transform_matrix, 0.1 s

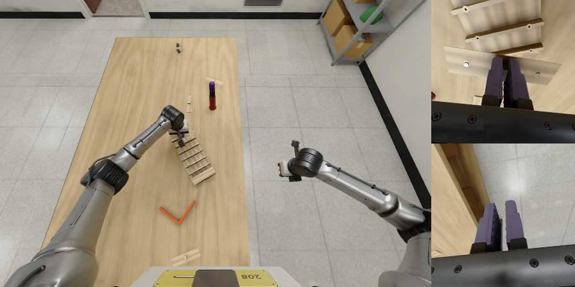R 342 -299 951, 1 0 -100, 0 -100 0, 10. L 562 182 874, -1 0 -100, -11 99 0, 7. Base. Head 0 69. Camera 216 0 1612, 37 0 -93, 0 -100 0
right matrix: 1.000 0.004 0.006 0.342 0.004 -1.000 -0.003 -0.299 0.006 0.003 -1.000 0.951; gripper: 0.010
left matrix: -0.993 -0.114 -0.006 0.562 -0.114 0.993 0.000 0.182 0.006 0.001 -1.000 0.874; gripper: 0.007
base: 0.000 0.000 0.000
head: 0.000 1.196

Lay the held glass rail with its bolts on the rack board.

left matrix: -0.922 -0.388 -0.001 0.579 -0.388 0.922 -0.002 0.196 0.002 -0.001 -1.000 0.857; gripper: 0.000
